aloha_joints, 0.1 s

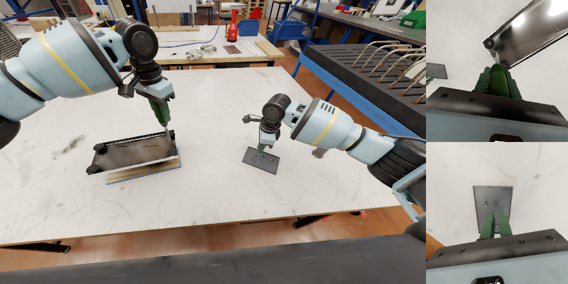R joints 95 39 -74 90 72 -91 154, 553 -234 60, 0 0 -100, 96 -28 0, 12. L joints 123 25 -84 79 93 -99 19, 577 130 238, 0 0 -100, 60 80 0, 31. Torso joints 396. Base. Camera 196 -6 537, 65 -5 -76, -8 -100 0
[2.141, 0.428, -1.471, 1.387, 1.623, -1.721, 0.325, 0.28, 1.656, 0.688, -1.284, 1.565, 1.264, -1.594, 2.688, 0.11, 0.396, 0.000, 0.000, 0.000]

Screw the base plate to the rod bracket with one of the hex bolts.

[2.138, 0.428, -1.472, 1.388, 1.620, -1.719, 0.325, 0.01, 1.656, 0.689, -1.284, 1.565, 1.264, -1.594, 2.688, 0.11, 0.396, 0.000, 0.000, 0.000]
